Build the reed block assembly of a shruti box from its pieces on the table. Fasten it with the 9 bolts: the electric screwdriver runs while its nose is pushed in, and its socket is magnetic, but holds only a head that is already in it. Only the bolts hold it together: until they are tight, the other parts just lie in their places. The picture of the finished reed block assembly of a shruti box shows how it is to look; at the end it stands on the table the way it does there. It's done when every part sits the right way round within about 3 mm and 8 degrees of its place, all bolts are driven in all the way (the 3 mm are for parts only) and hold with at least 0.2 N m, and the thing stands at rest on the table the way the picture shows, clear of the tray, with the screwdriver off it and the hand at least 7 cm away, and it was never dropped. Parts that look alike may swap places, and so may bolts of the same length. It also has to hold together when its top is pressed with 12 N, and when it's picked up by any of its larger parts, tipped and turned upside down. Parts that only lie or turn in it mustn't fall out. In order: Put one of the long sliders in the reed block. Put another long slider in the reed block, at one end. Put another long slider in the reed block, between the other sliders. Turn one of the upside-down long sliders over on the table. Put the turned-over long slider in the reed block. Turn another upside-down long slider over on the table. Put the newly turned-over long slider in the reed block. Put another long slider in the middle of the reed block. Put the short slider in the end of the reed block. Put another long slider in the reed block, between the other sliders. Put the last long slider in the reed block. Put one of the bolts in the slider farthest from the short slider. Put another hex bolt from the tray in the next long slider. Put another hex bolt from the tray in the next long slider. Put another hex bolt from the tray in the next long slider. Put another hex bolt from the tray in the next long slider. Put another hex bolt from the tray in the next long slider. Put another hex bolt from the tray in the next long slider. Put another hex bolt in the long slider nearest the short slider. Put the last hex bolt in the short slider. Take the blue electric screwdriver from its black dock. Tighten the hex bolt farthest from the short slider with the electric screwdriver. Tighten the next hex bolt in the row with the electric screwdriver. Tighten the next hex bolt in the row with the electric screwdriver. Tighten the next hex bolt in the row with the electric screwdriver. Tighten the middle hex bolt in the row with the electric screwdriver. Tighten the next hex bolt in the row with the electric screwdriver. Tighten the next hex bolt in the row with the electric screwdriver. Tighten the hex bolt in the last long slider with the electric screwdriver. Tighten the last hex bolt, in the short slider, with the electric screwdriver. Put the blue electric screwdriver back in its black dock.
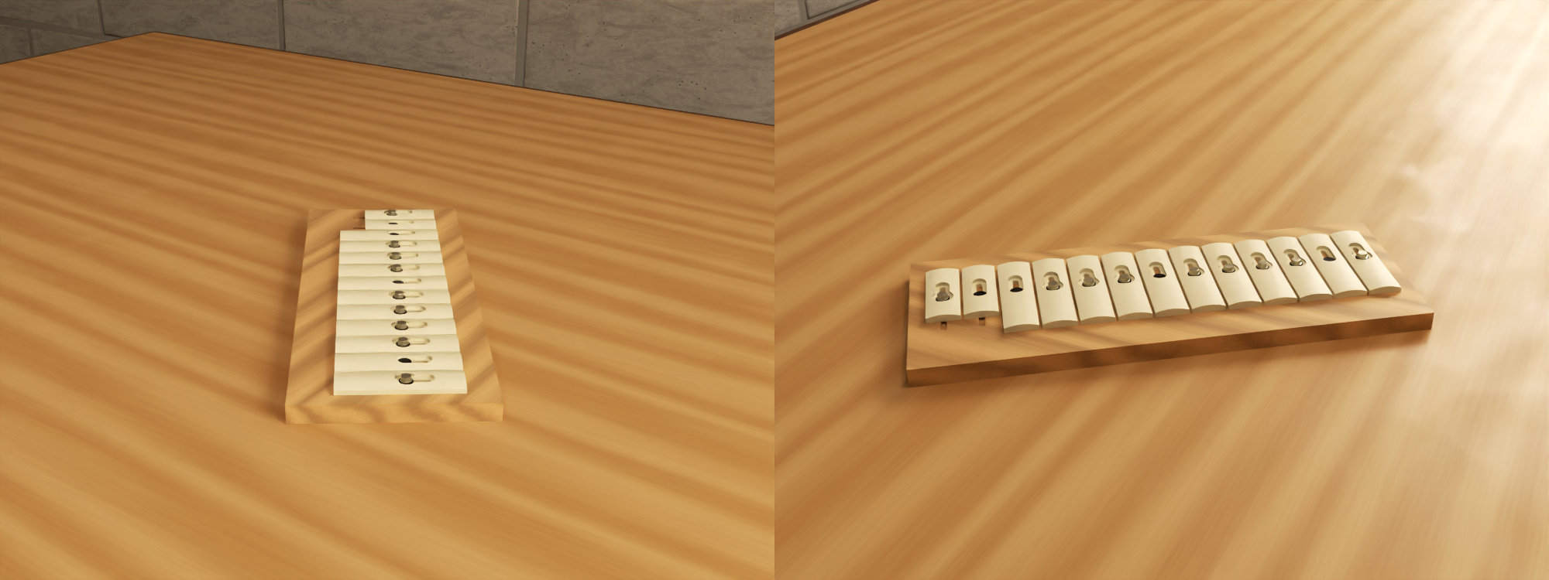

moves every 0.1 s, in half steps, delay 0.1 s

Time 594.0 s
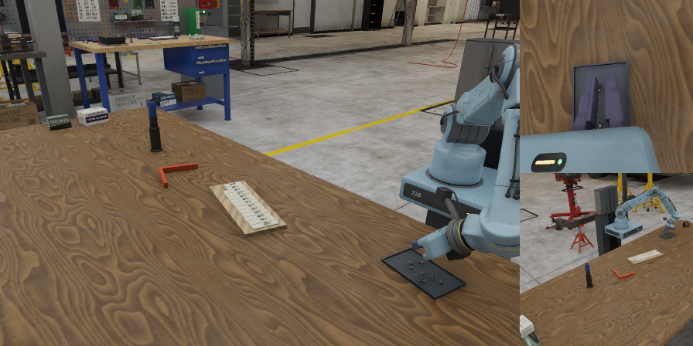C524 R591625445452559565580500560010e635534461

R497494472500466500500
R497496472500466500500
R497500470500466500500
R499504468500466500500
R499506471500466500500
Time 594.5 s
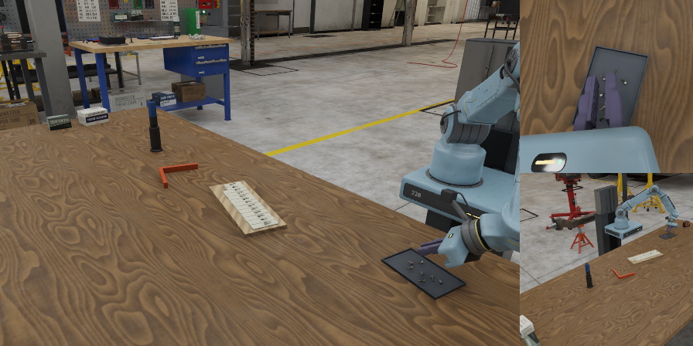C524 R590624437433559546557500582010e641531462

R499508471500466500500
R498514474500468500500
R499520476500472500500
R499522481499476498500e496506495
R498524487499484498500
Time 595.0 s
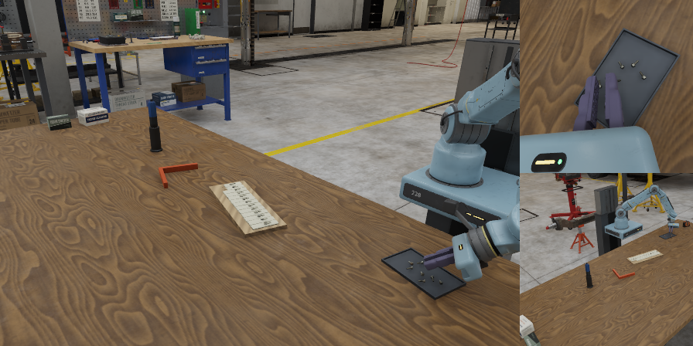C524 R590628430423559525531499595010e644531462

R498522494500492500500
R500514497
hold
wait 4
R500502500
hold
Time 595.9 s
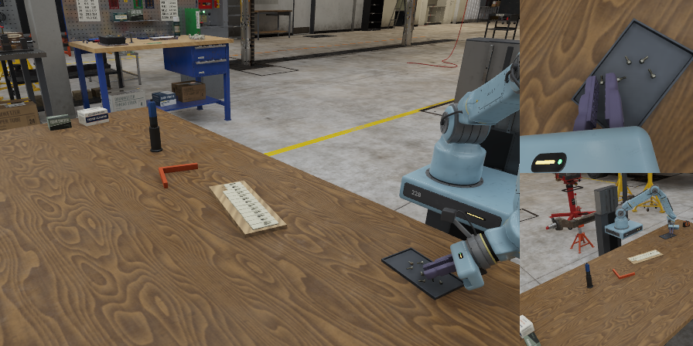C524 R590631428422559521525499597010e644533460

hold
hold
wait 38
R498504497498498501500
R495510494
R495512494
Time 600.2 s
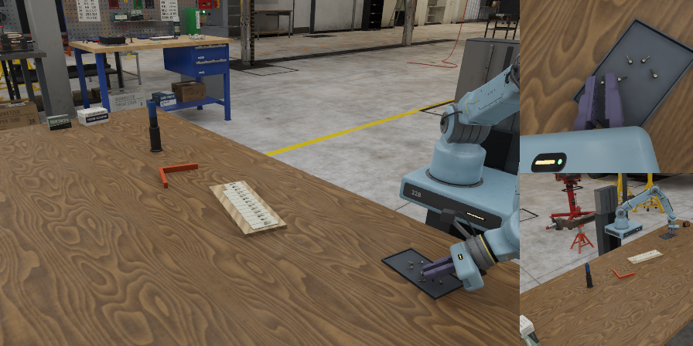C524 R589632428421558520524500597010e644533460

R496512498
R497512500
R500510500
R502506499
R500502500500500500496
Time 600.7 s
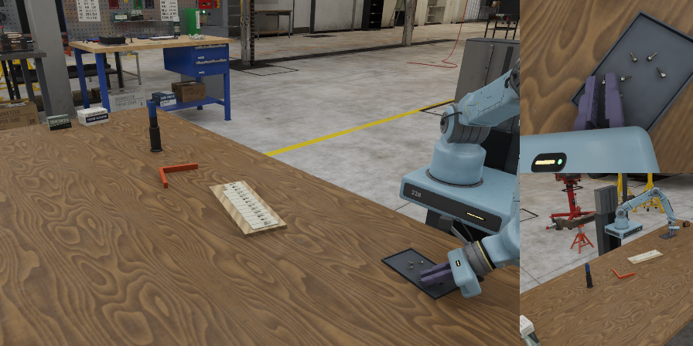C524 R589635427421558520524500597010e643536458

hold
hold
R500502500499500498497
hold
R500502500500500500500
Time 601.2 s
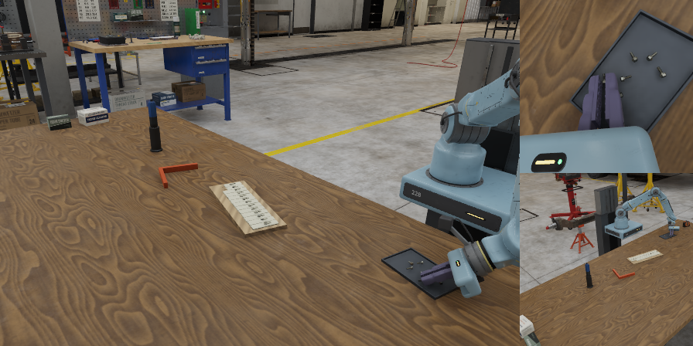C524 R589635427421559519524501597006e643536458

hold
hold
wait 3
Re522502496
hold
hold
